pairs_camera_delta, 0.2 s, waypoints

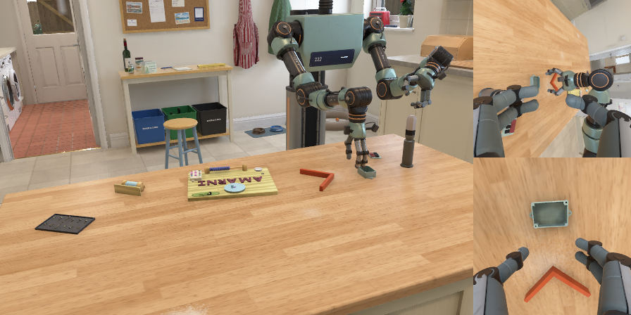R 435 8 1550, 3 94 34, 20 33 -93, 72, tips 0 -45 145, 12 44 147, -12 44 146. L 641 -212 1550, -61 74 -29, -68 -68 -29, 37, tips 0 28 130, 12 -26 131, -12 -26 131. Base. Camera 617, -4 -94 -34

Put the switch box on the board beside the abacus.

R: position x=+12 y=+4 z=+5 rotation rx=+0.0 ry=-0.5 rz=-0.2 grip=+1 thumb thumb_x=+0 thumb_y=+0 thumb_z=+0 middle middle_x=+0 middle_y=+0 middle_z=+0 | L: grip=+1 thumb thumb_x=+0 thumb_y=+0 thumb_z=+0 index index_x=+0 index_y=+0 index_z=+0 middle middle_x=+0 middle_y=+0 middle_z=+0
